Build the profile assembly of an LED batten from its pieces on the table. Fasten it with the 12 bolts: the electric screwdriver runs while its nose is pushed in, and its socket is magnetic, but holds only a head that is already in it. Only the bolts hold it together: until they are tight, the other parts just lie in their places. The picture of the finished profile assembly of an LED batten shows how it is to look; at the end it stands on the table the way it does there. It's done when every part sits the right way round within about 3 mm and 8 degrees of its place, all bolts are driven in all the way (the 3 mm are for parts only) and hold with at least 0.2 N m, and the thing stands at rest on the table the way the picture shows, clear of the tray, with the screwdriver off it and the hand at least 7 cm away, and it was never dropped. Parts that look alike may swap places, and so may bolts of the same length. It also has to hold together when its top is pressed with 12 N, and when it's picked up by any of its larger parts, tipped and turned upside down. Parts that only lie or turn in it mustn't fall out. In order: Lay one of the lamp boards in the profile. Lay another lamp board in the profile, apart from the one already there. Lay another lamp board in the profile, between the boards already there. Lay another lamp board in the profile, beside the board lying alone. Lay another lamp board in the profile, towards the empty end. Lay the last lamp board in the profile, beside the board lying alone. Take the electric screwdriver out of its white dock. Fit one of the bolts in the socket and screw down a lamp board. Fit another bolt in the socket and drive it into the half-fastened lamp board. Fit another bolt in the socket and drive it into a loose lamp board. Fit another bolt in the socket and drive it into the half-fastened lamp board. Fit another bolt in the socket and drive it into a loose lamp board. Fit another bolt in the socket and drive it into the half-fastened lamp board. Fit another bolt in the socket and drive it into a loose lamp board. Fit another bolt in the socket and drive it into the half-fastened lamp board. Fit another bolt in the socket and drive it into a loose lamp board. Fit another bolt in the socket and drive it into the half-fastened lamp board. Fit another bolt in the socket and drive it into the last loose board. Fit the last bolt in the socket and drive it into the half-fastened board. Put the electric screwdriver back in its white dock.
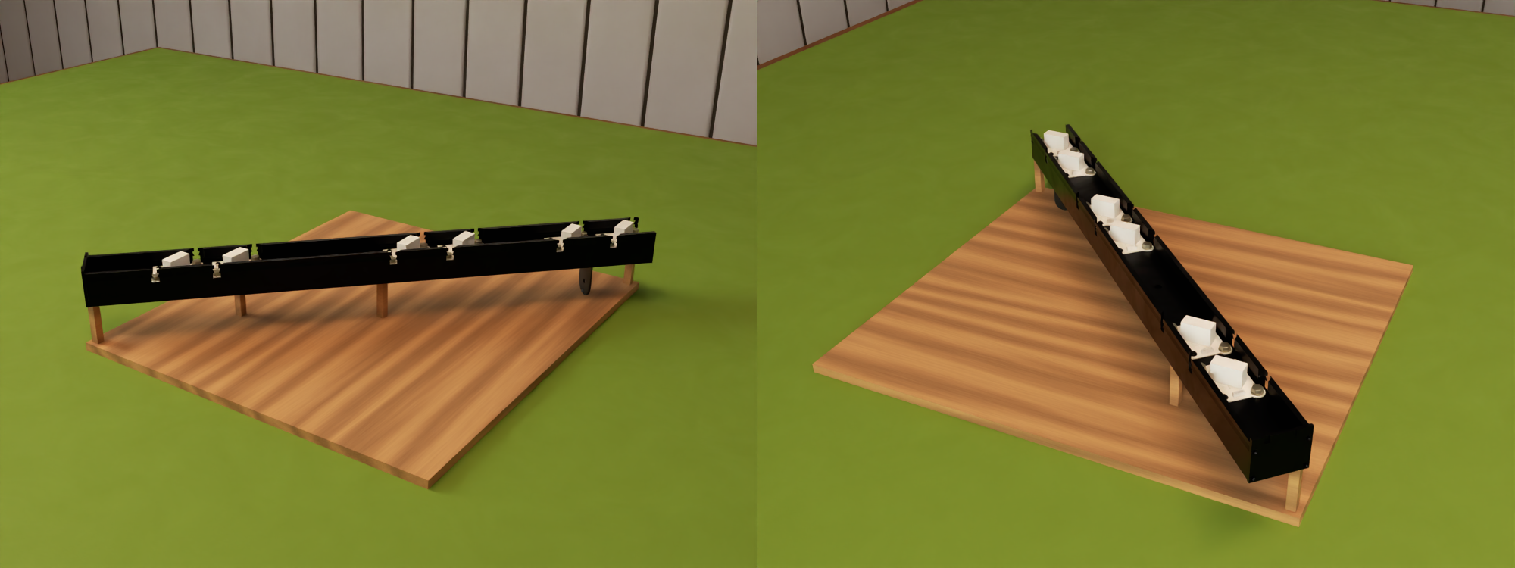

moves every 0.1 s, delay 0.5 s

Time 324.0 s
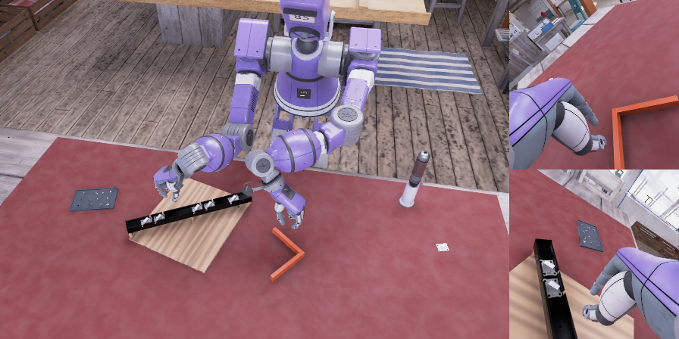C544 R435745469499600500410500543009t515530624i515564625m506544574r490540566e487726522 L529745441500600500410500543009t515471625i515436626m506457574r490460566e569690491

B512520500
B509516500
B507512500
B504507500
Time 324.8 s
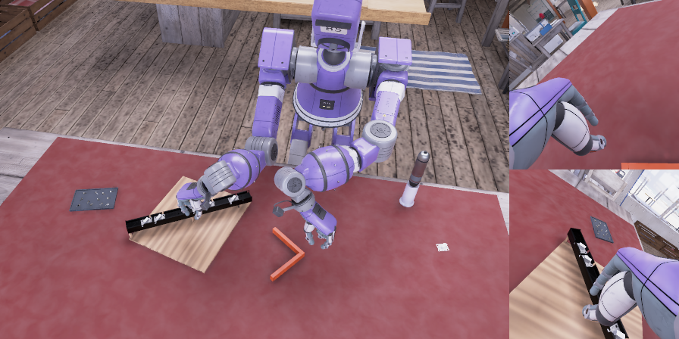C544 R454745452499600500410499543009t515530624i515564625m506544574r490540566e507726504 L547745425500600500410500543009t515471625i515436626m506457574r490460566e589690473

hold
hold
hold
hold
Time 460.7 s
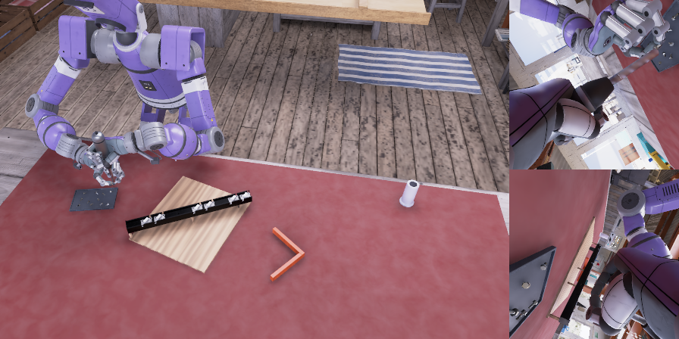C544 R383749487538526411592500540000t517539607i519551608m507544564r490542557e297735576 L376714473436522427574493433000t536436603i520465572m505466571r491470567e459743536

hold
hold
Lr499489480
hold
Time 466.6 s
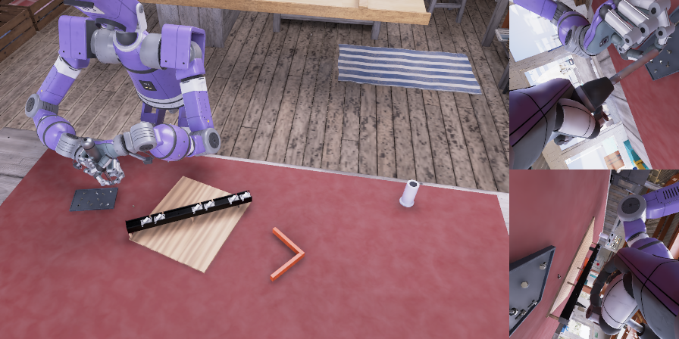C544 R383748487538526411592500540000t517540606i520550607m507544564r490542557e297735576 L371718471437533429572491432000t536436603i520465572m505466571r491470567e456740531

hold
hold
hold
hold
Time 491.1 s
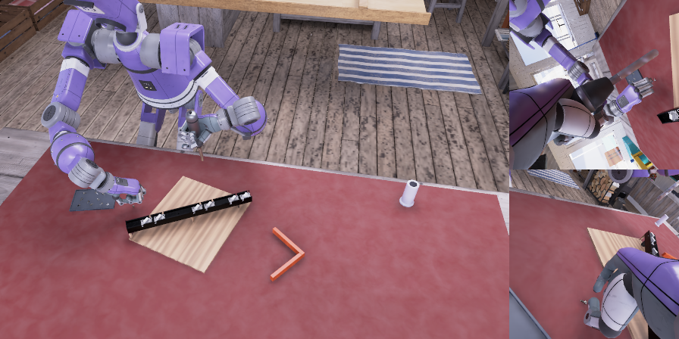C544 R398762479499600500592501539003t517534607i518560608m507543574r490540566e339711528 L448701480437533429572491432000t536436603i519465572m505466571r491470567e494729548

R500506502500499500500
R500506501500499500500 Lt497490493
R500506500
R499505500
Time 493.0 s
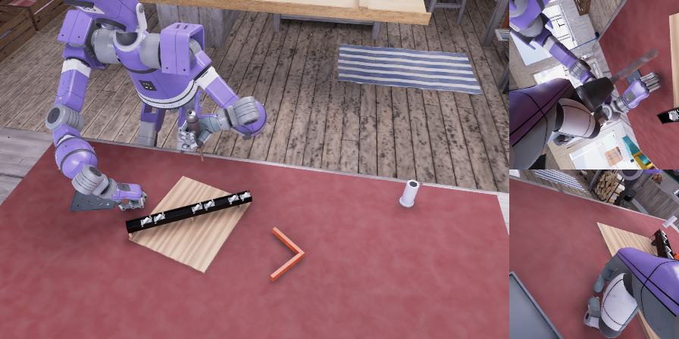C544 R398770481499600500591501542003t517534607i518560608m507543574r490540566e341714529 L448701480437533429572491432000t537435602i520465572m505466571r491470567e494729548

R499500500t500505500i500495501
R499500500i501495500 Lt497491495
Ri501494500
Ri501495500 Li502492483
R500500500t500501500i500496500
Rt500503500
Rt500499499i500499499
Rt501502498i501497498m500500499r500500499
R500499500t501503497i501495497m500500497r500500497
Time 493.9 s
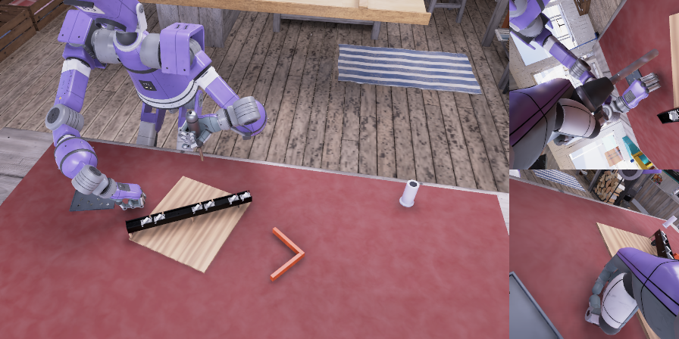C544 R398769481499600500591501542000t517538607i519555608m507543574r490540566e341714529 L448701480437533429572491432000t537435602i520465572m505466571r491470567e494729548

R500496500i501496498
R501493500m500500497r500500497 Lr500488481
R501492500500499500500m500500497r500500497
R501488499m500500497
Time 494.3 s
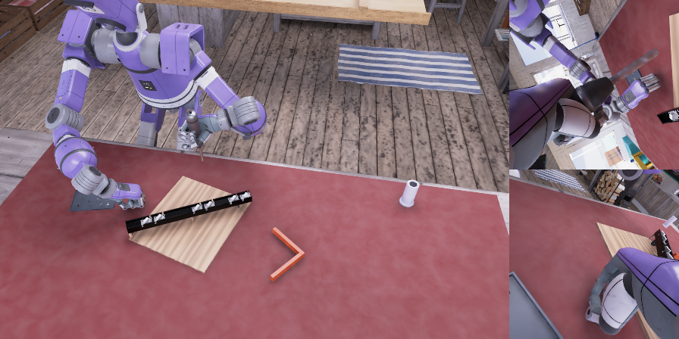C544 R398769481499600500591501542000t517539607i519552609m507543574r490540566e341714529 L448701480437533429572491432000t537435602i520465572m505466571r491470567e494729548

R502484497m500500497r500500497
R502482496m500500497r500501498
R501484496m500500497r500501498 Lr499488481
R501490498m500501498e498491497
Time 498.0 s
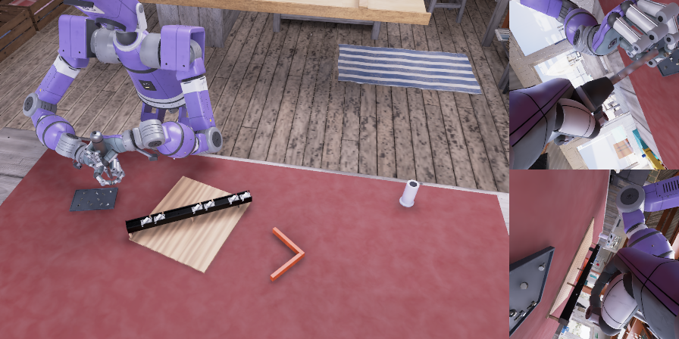C544 R384748488539526411592500540000t518539606i519551608m507544565r490542557e296733576 L375715475438524426576497435000t536435603i520465572m505466571r491470567e458744538

hold
Li502492483
Lr498488482
hold
hold
hold
hold
hold
Lr499488482
hold
Lt497491494
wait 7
L500499501500503499500
L498498503500507499500
L496498505499512499500e497495491
L495499506499516499500
L495498506499518499500
L496498506499516499500
L496498505499512500500
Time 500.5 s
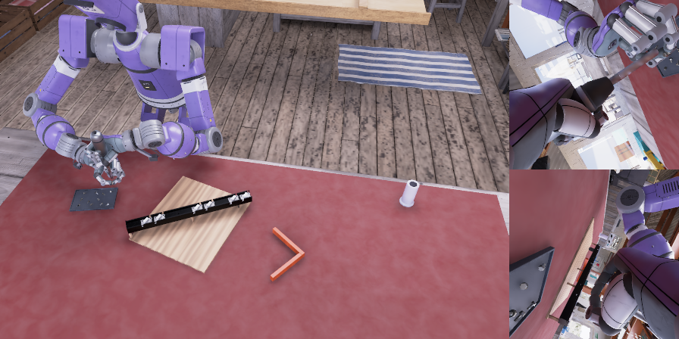C544 R384748488539526411592500540000t518539606i519551608m507544565r490542557e296733576 L375715475435524428574496433000t537435602i520465572m505466571r491470567e458744538

L497498503499508500500r500488482
Li501492482
Lt496491495
Lr499488482
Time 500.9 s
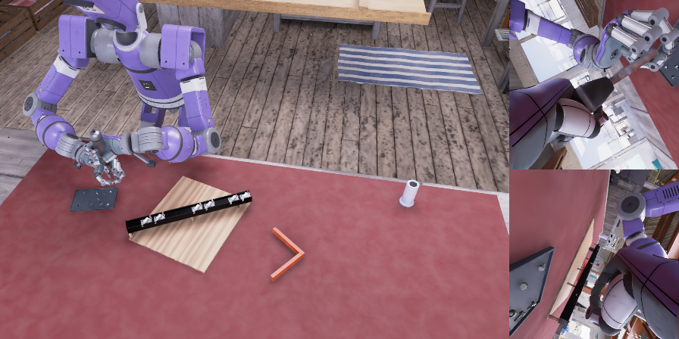C544 R384748488539526411592500540000t518539606i519551608m507544565r490542557e296733576 L372714478420523444556494417000t537435602i520465572m505466571r491470567e457741533

hold
hold
hold
Li502492482
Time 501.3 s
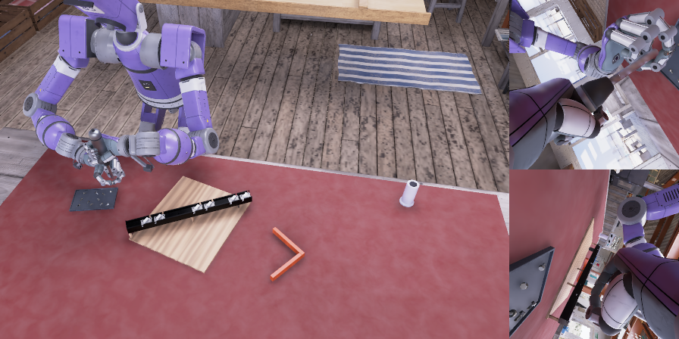C544 R384748488539526411592500540000t518539606i519551608m507544565r490542557e296733576 L371714480415522452548493412000t536435602i519465572m505466571r491470567e455739530

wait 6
Li503492483
L500499500t498491494
hold
hold
hold
Lm501492483
hold
hold
hold
hold
Rt500503498 L501500499m500492483
L501501497500499498500r498488482
L501502495
L501502494500498498500
L500502496i502492482r499488482
L499502499
L498502501
L498502502
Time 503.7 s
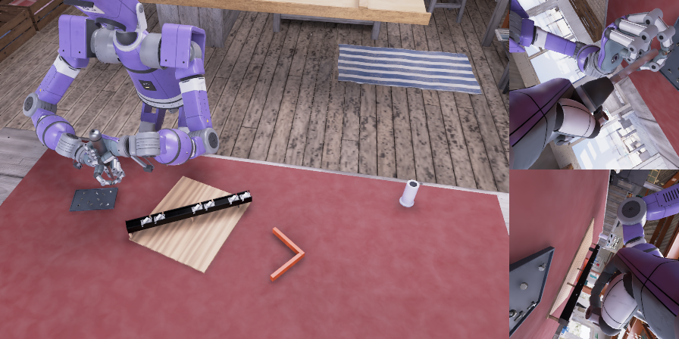C544 R384748488539526412592500540000t518539606i519551608m507544565r490542557e296733576 L371714479416522451548492413000t537435602i520465572m506466571r491470567e456739530

L498501501
L498500501
L499500501
hold
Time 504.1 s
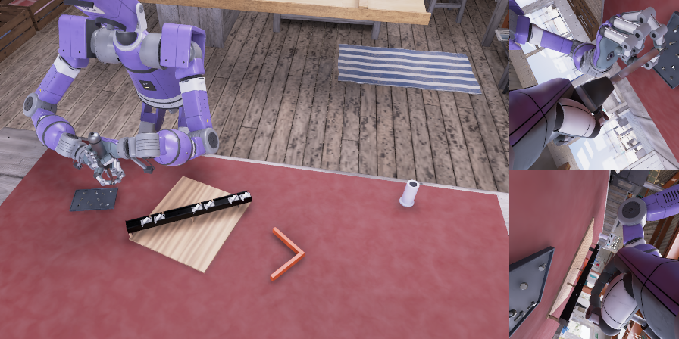C544 R384748488539526412592500540000t518539606i519551608m507544565r490542557e296733576 L371715477417523450550491414000t537435602i520465572m506466571r491470567e455739530

L499500500
L499501500
L499501500
L499500499
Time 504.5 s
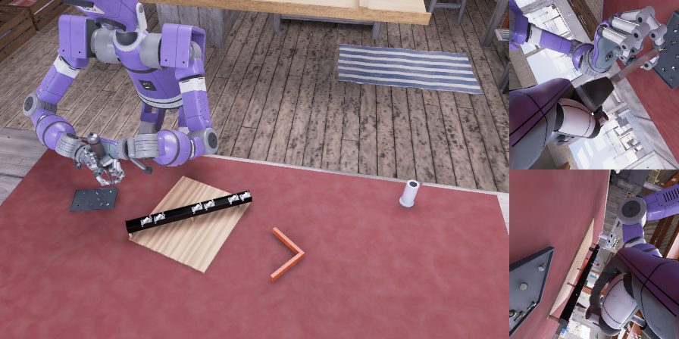C544 R384748488539526412592500540000t518539606i519551608m507544565r490542557e296733576 L370716477417523450550491414000t537435602i520465572m506466571r491470567e455739530

Rt499503499 L500500499
L502500499
L502500500
L501500502
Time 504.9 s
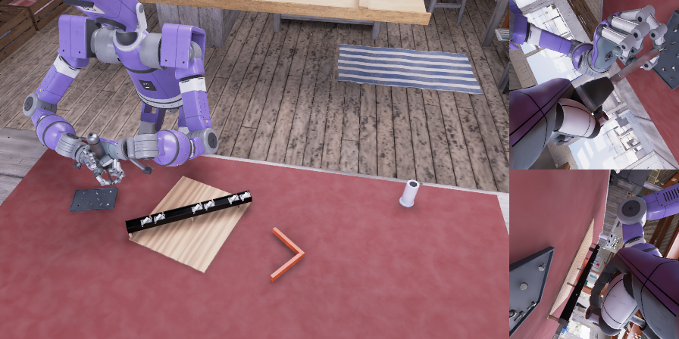C544 R384748488539526411592500540000t518539606i519551608m507544565r490542557e296733576 L370717478417523450550491414000t537435602i520465572m506466571r491470567e455739530

L500500503
hold
L499500501m500492483
L498499500r500488482
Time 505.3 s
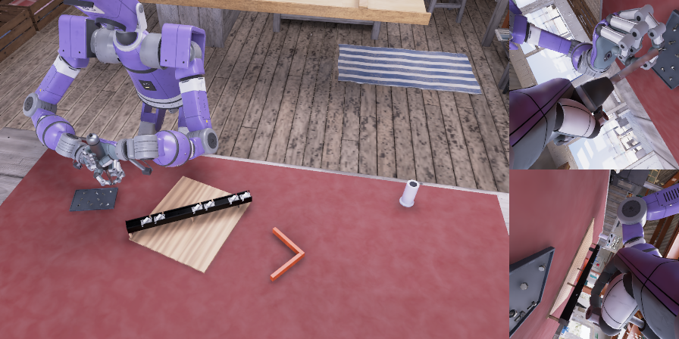C544 R384749488539526412592500540000t517539606i519551608m507544565r490542557e296733576 L370717477417523450550491414000t537435602i520465572m506466571r491470567e455739530

L499499499
L501499500
Lr499488482
Rt501503498 L501499500
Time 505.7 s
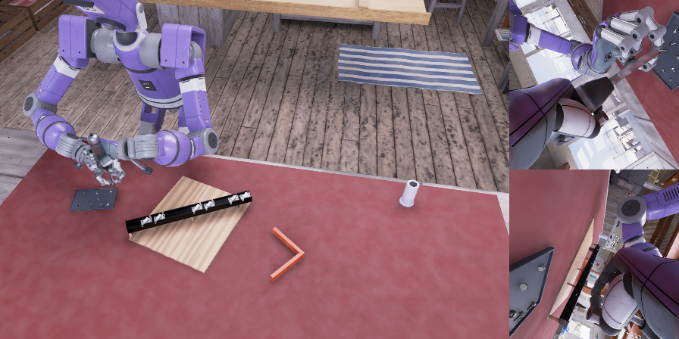C544 R384748488539526411592500540000t516539606i519551608m507544565r490542557e296733576 L370717478417523450550491414000t537435602i520465572m506466571r491470567e455739531

L501497500
L500496499
Rt501503499 L500495499
L500494500
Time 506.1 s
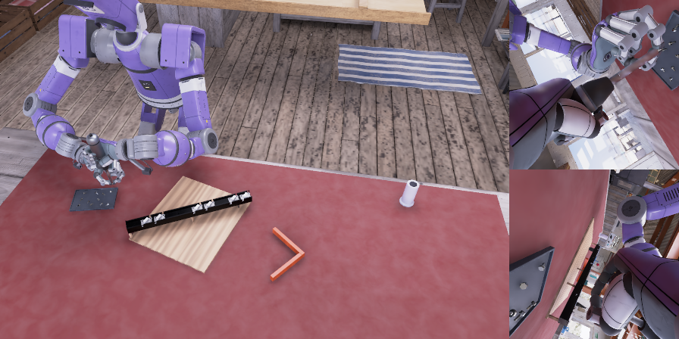C544 R384748488539526411592500540000t516539606i519551608m507544565r490542557e296733576 L370717478417523450550491414000t537435602i520465572m505466571r491470567e455739530

Rt501504499 L500493500
L500493499
L500494499
hold
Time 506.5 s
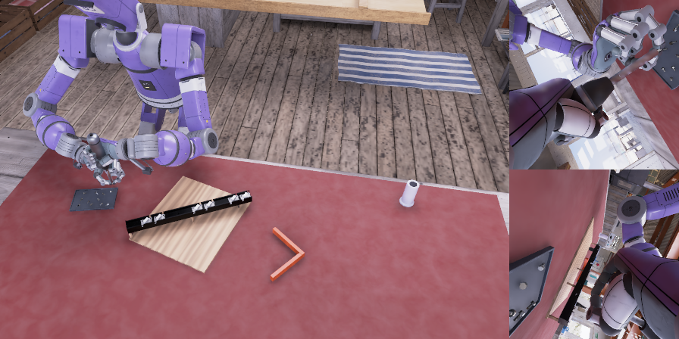C544 R384748487539526411592500540000t517539606i519551608m507544565r490542557e296733576 L370716477417523450550491414000t537435602i520465572m505466571r491470567e455739530

hold
Lm500492484
hold
hold
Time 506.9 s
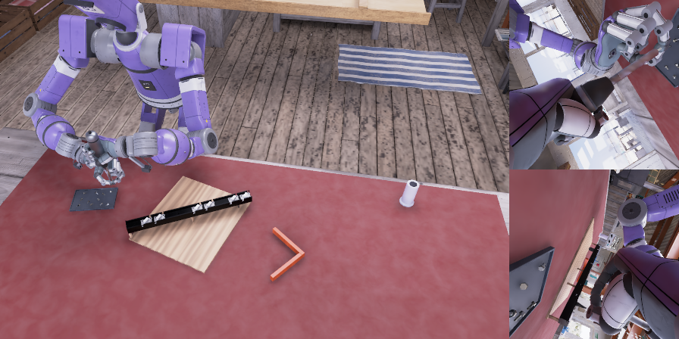C544 R384748488539526412592500540000t517540606i519550607m507544565r490542557e296733576 L370714477417523450550491414000t537435602i520465572m505466571r491470567e455738529

Li501492483
hold
hold
hold
hold
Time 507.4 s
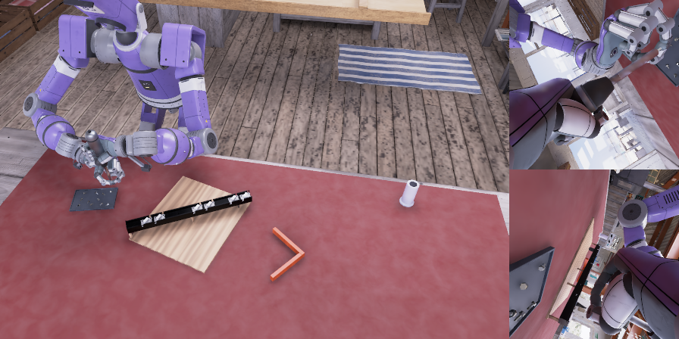C544 R384748488539526412592500540000t517540606i519550607m507544565r490542557e296733576 L370713477417523450550491414000t537435602i520465572m505466571r491470567e454738528

Li502492483
Lr498488482
hold
hold
Lr499488482
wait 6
Li503492483
hold
hold
hold
hold
Lr500488482
hold
hold
Lr499488482
hold
hold
Li502492482
hold
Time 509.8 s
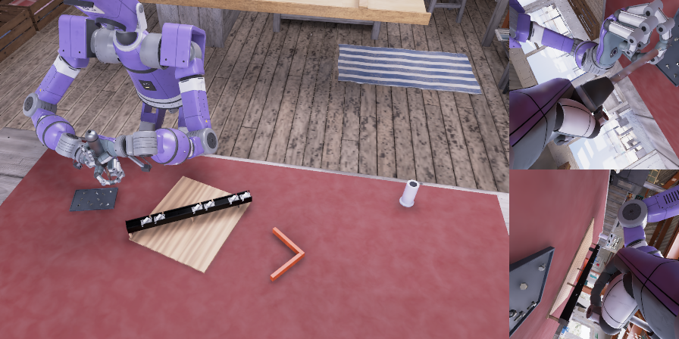C544 R384748488539526412592500540000t517540606i519550607m507544565r490542557e296733576 L370713477417523450550491414000t537435602i520465572m505466571r491470567e454738528

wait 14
Lr498488482
hold
hold
Lm501492484
hold
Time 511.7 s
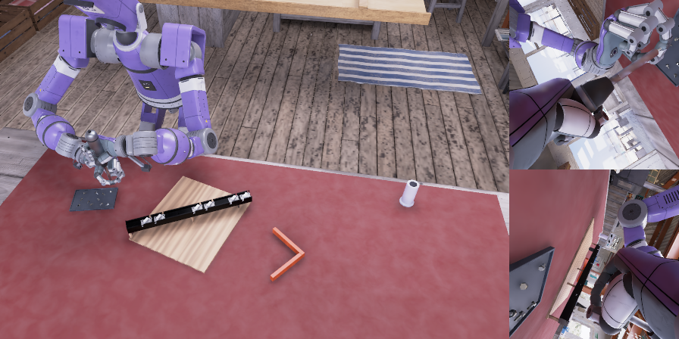C544 R384748488539526412592500540000t517540606i519550607m507544565r490542557e296733576 L370713477417523450550491414000t537435602i520465572m505466571r491470567e454738528

Lr499488482
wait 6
Lm500492484
hold
hold
hold
hold
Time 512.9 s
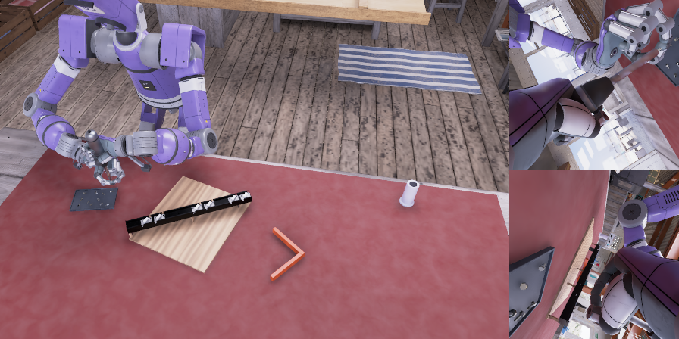C544 R384748488539526412592500540000t517540606i519550607m507544565r490542557e296733576 L370713477417523450550491414000t537435602i520465572m506466571r491470567e454738528

hold
Lr500488482
Li501492483
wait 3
Li502492483
Lr499488482
hold
hold
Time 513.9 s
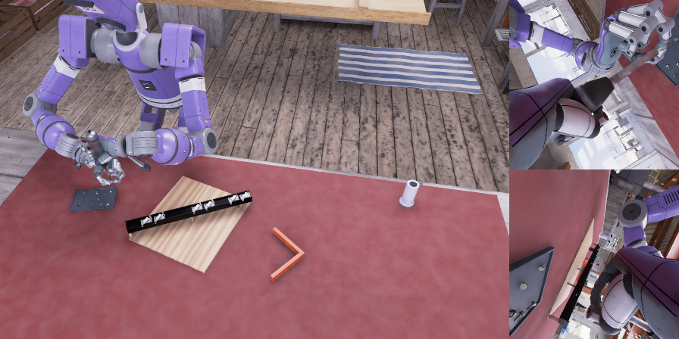C544 R384748488539526412592500540000t517540606i519550607m507544565r490542557e296733576 L370713477417523450550491414000t536435602i519465572m506466571r491470567e454738528

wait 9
L501498500
Rt501501499i500500499m500500502r500500502 L502493500
Rt501500500i500502500m499501504r500499505 L505488499500499499500m500492483
R497501500505498503500t501493501i499510501m500500504r500500506 L517490499500494499500r498488482
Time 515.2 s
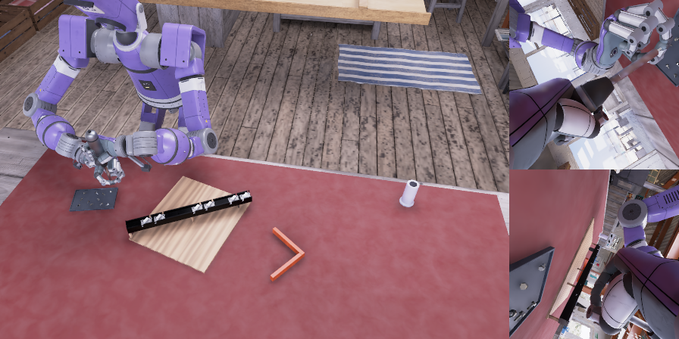C544 R384748488539526412592500540000t517540606i519550607m507544565r490542557e296733576 L370713477417523450550491414000t536435602i519465572m506466571r491470567e454738528

R494502499512496506500t500493501m500498505r500499506 L533494500500489499500i503492483
R491502498519495509500m500498505r500499504 L545498499500485499500
R489503498524495511500m500500505 L551501498499483499500
R488504497525494513500 L550502499499484500500
R488504496526493514500 L549502500499484499500e527508532
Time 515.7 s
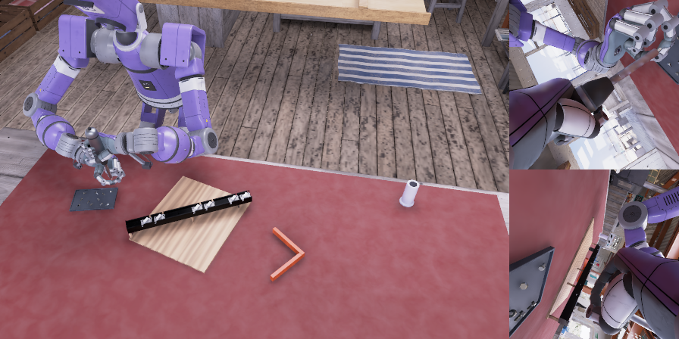C544 R384749488539527412591500540000t518540606i519552607m506545568r490541561e296733576 L371710477418523448551491415000t536435602i519465572m505466571r491470567e455737527

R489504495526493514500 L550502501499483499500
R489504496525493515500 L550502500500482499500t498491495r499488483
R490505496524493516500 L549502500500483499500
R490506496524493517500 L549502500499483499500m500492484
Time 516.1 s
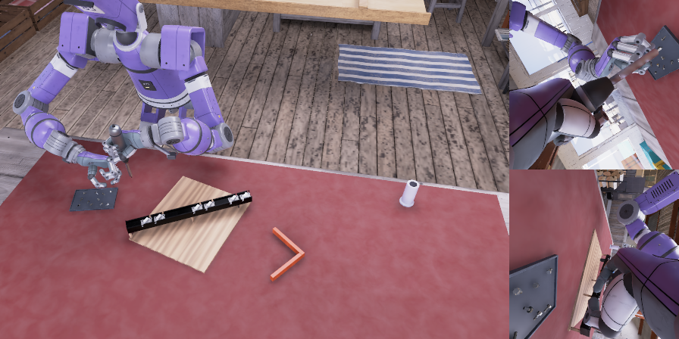C544 R379751487539557428588499547003t518534607i518560608m507543574r490540566e293726567 L392710475432522430569490429000t537435602i520465572m505466571r491470567e468739536

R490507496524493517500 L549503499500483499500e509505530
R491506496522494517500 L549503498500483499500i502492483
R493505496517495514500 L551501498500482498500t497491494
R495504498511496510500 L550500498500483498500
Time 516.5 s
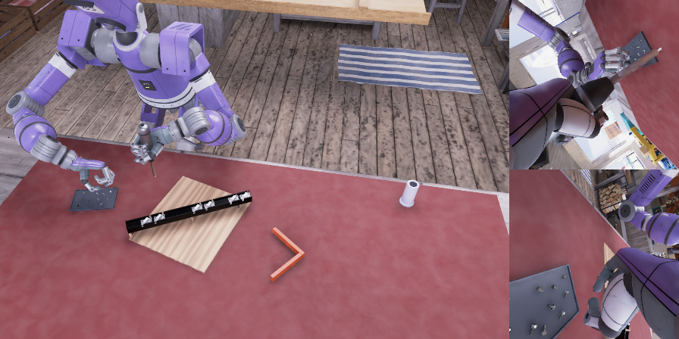C544 R374754487529587459583498556003t518534607i518560608m507544574r490540566e298717551 L415710475452521415585488449000t537435602i520465572m505466571r491470567e480741551

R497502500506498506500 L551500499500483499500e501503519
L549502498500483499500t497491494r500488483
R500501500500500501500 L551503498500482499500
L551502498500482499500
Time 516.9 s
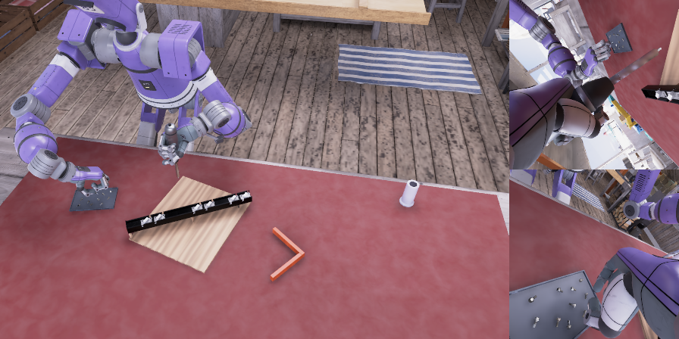C544 R369757486508599494577497563003t518534607i518560608m507544574r490540566e312708536 L438712474475520405595487472000t537435603i520465572m505466571r491470567e485743564

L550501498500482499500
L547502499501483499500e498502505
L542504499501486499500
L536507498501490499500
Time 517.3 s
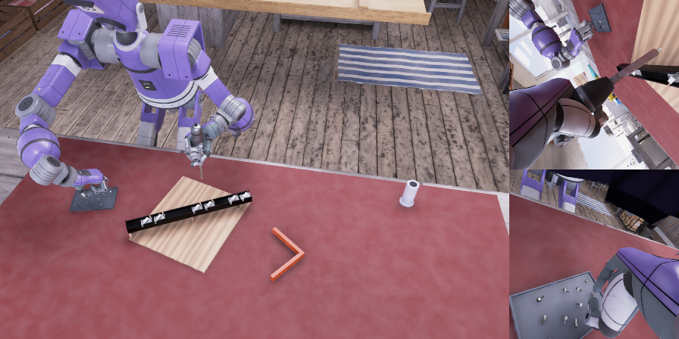C544 R367758486501600502576498565003t518534607i518560608m507544574r490540566e319706531 L461712473501519402599485498000t537435602i520465572m505466571r491470567e486743573

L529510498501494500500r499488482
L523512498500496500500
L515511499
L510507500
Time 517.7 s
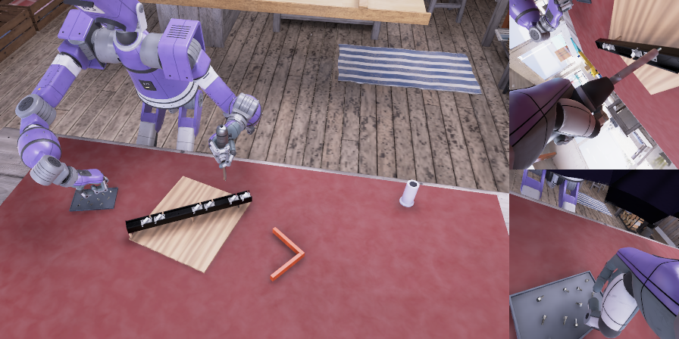C544 R368758486501600502576498565003t518534607i518560608m507544574r490540566e319706531 L484713473525518405596483523000t537435602i520465572m505466571r491470567e486744577

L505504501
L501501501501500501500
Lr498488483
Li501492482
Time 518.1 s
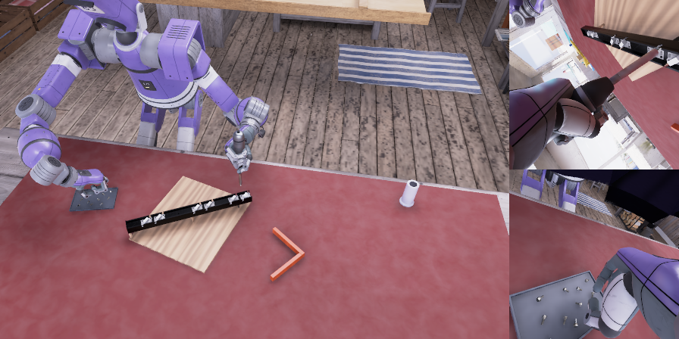C544 R368758486501600502576498565003t518534607i518560608m507544574r490540566e319706531 L496717472533517407594483530000t537435602i520465572m505466571r491470567e486744579

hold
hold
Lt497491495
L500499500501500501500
